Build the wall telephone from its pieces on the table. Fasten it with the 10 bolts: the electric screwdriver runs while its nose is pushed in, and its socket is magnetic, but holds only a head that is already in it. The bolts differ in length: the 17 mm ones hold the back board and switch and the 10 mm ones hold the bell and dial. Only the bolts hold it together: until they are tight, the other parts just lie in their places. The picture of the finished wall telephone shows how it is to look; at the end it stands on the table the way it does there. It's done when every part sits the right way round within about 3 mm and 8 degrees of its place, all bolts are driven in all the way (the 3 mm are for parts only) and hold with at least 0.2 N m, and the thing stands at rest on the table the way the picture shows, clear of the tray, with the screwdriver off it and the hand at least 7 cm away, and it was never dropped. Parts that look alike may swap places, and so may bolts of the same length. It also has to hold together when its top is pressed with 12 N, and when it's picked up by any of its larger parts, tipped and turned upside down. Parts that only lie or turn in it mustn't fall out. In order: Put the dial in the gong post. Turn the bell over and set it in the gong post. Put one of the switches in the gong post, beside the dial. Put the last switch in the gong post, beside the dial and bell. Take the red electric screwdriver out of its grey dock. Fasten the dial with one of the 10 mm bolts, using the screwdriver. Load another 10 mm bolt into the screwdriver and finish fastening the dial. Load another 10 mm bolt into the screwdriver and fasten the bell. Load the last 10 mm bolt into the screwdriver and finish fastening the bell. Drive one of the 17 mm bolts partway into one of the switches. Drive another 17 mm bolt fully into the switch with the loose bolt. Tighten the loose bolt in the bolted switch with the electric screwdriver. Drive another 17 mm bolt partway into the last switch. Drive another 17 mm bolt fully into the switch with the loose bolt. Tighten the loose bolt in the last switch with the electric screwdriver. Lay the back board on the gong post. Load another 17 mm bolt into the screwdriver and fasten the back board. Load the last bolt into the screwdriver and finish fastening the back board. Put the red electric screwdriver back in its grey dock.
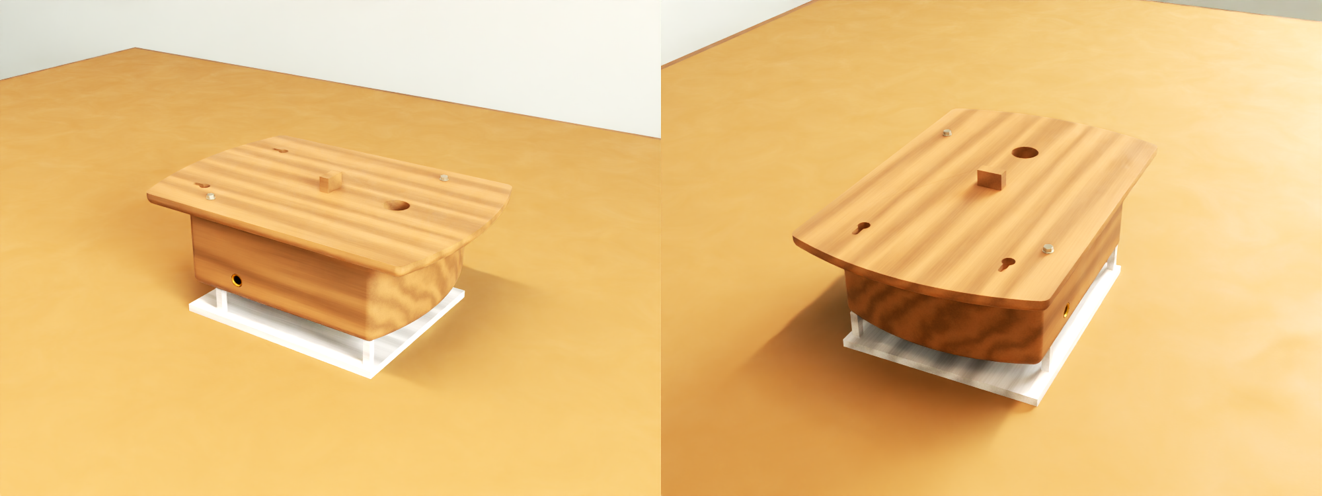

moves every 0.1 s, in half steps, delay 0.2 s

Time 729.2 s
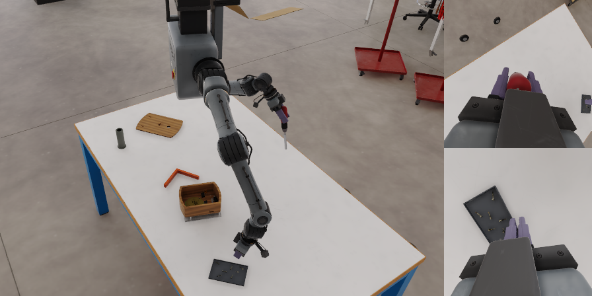C540 R524869512473595515548500587008e517738527 L586798661557578474476486404040e496799728

R494504479
hold
hold
hold
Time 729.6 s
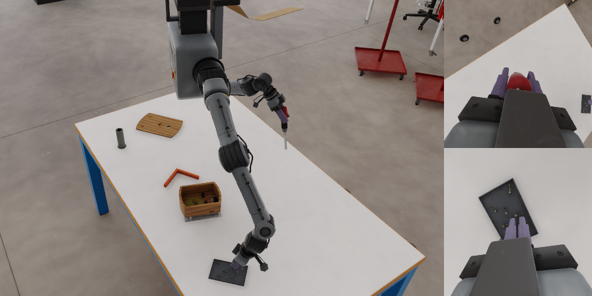C540 R522871504469593517549500587008e518744529 L586798661557578474476486404040e496799728

hold
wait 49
R500506500
R499516498500502500500
R500524500
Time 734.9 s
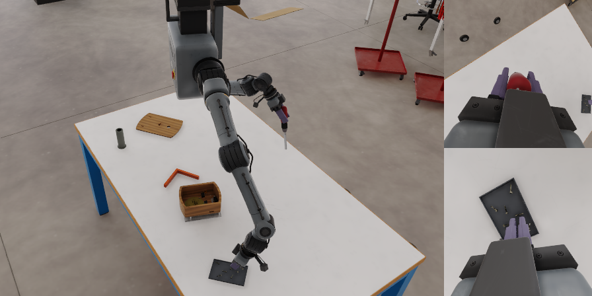C540 R522871504469594517549500587008e518744529 L586798661557578474476486404040e496799728

R500528500
R500526500
R502518499
R501510497
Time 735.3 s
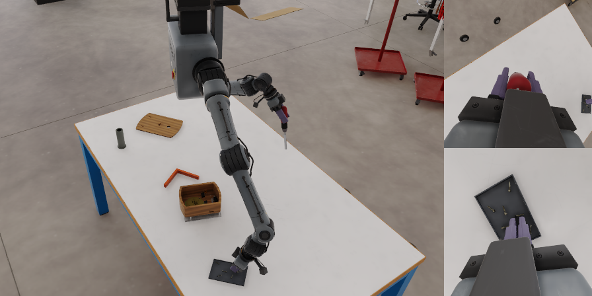C540 R522877504469593518550500587008e519752532 L586798661557578474476486404040e496799728

hold
hold
hold
hold
hold
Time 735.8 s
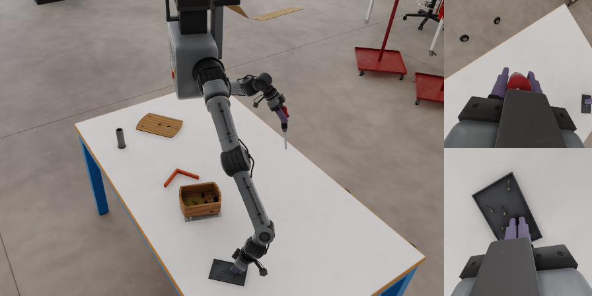C540 R522878504469593518549500587007e520753533 L586798661557578474476486404040e496799728

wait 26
R500502500498500501493
hold
hold
hold
hold
hold
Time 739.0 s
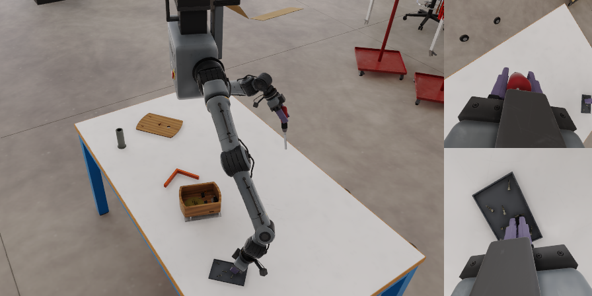C540 R522878504469593517549501587003e520753533 L586798661557578474476486404040e496799728

hold
hold
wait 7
R498496501
R500488500
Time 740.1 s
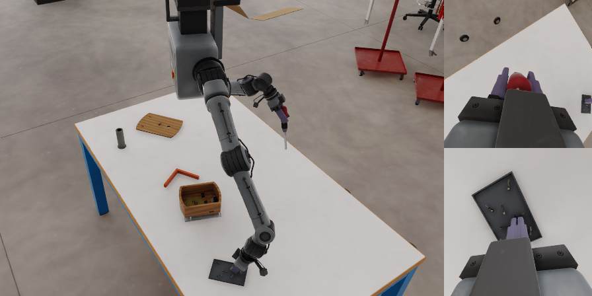C540 R522878504469593517549501587002e520753533 L586798661557578474476486404040e496799728

R508476503501504497500
R519466510500508496500
R533460519500514494500
R551460531501522493500
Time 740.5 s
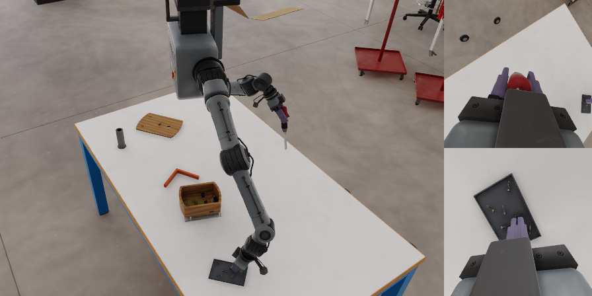C540 R523874505470594517551500586002e518746530 L586798661557578474476486404040e496799728

R568464540503528490500
R579470546501530487500
R582472549501532487500
R585472550501534487500
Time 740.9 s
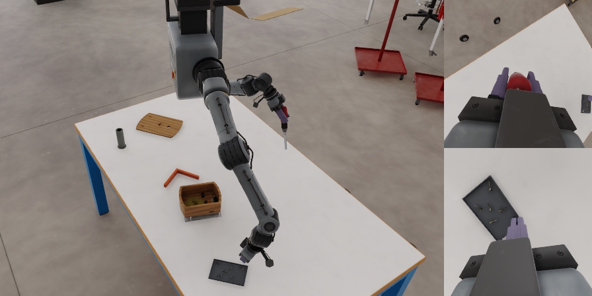C540 R536866512480595522565496576002e517736526 L586798661557578474476486404040e496799728

R586472547501534487500
R583470546500534485500
R583470546500534485500
R583470544501532487500
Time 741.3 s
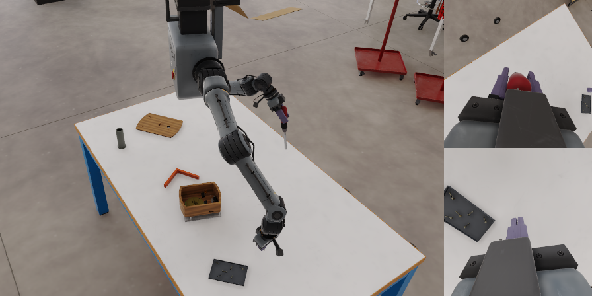C540 R555859523496597525582489556002e518728525 L586798661557578474476486404040e496799728

R585470545501532487500
R586470547500534485500
R585472545501534487500
R584472544501534487500
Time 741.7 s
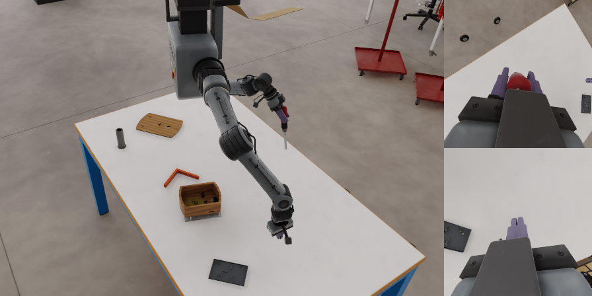C540 R574853533513596524592479534002e519725525 L586798661557578474476486404040e496799728

R583470546500532485500
R582468549500532485500
R581470547501534487500
R583470546501534487500
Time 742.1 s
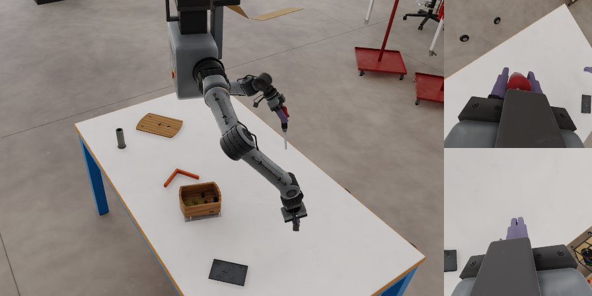C540 R593846544529594519595469510002e520727525 L586798661557578474476486404040e496799728

R583470546501532487500
R583468544501532487500
R584468542498534486500
R586470541498534486500
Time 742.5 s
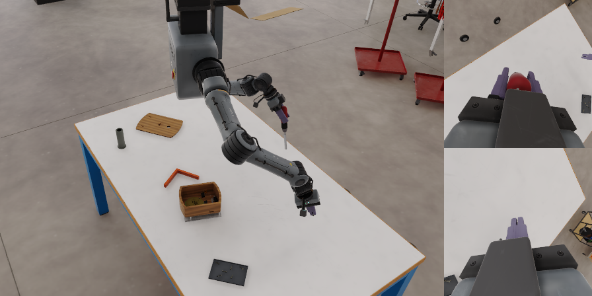C540 R611839554542590511590459485002e522735528 L586798661557578474476486404040e496799728

R584470542501534487500
R584470542501532487500
R583470544499532487500
R581470545499534487500
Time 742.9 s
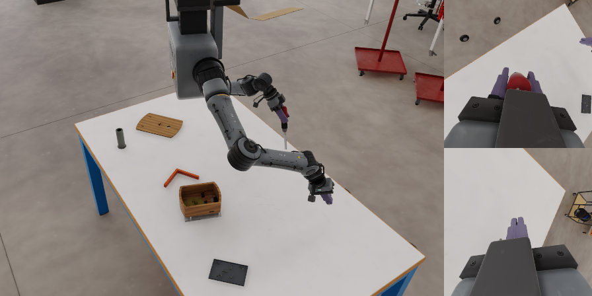C540 R630832563553585499578451462002e530748535 L586798661557578474476486404040e496799728

R572474540499530487500
R560478532500524489500
R543484521499518492500
R528490515500512494500
